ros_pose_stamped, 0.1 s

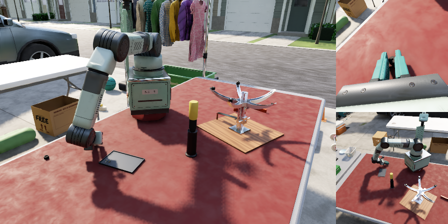R -266 -300 27, 8 83 -56, 100 -10 0, 17. Camera -134 -1239 548, 18 90 -40, 98 -19 1
pose: {position: {x: -0.2657, y: -0.3003, z: 0.0269}, orientation: {x: -0.655, y: -0.592, z: -0.348, w: 0.316}}
gripper: {position: 0.0175}

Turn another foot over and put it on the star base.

pose: {position: {x: -0.2656, y: -0.2985, z: 0.0293}, orientation: {x: -0.681, y: -0.615, z: -0.293, w: 0.267}}
gripper: {position: 0.0135}
